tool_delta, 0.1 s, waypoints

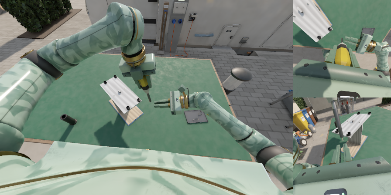R 52 450 251, -94 33 9, 9 0 100, 10. L -8 305 262, 21 98 -1, 97 -21 -8, 33. Base. Head 5 57. Camera 676, 0 84 55, 100 0 0

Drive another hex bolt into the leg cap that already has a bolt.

R474509458500485496501 L535462485502500500467 B500500500 E502500
